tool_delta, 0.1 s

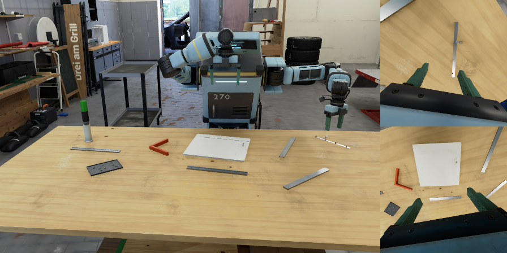R 160 315 1439, 0 100 0, 100 0 -10, 110. L 737 578 1499, 0 100 0, 92 0 39, 72. Base. Camera 681, -1 35 94, 100 2 0

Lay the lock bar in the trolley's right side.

R500500501 L501528516500500477494 B500500500
